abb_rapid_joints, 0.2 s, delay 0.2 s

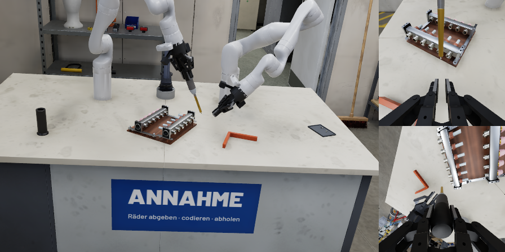R joints 42 23 3 91 -24 54 -75, 407 82 1026, 0 40 -92, -74 -61 -26, 31. L joints -57 57 -59 122 6 30 95, 404 234 857, 1 -69 -72, -100 -1 0, 13. Camera 2093 -18 1566, -90 7 -42, 4 100 7
T_ROB_R: MoveAbsJ [42.1,22.7,3.4,90.6,-24.1,53.9,-75.1], vmax, fine, tool0;
T_ROB_R: g_MoveTo 31.4;
T_ROB_L: MoveAbsJ [-57.3,56.7,-59.0,121.8,6.0,30.0,94.7], vmax, fine, tool0;
T_ROB_L: g_MoveTo 13.0;

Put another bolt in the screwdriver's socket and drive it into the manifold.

T_ROB_R: MoveAbsJ [38.8,20.4,6.4,90.0,-17.8,62.4,-73.0], vmax, fine, tool0;
T_ROB_R: g_MoveTo 0.6;
T_ROB_L: MoveAbsJ [-63.3,51.2,-57.5,122.3,4.4,28.5,91.2], vmax, fine, tool0;
T_ROB_L: g_MoveTo 11.0;
